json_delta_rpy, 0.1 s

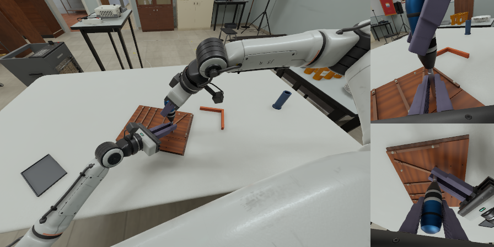R 492 -81 159, 41 36 -84, -65 76 0, 37. L 484 -89 65, 43 -84 -34, -89 -45 -1, 13. Base. Head -20 50. Camera 142 -26 491, 60 -22 -77, -34 -94 0

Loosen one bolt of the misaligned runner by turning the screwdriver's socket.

{"right": {"grip": 0.21}, "left": {"grip": 0.17}}
